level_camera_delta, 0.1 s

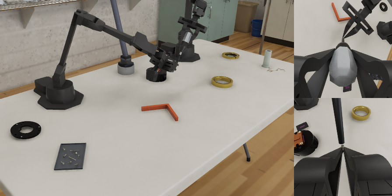R 136 580 1457, 51 68 53, 72 0 -69, 2. L 203 452 1535, -37 82 -43, -93 -32 19, 33. Camera 703, 1 45 89, 100 -2 0

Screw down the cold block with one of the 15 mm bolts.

R500498500500500501498 L500500500500500500496
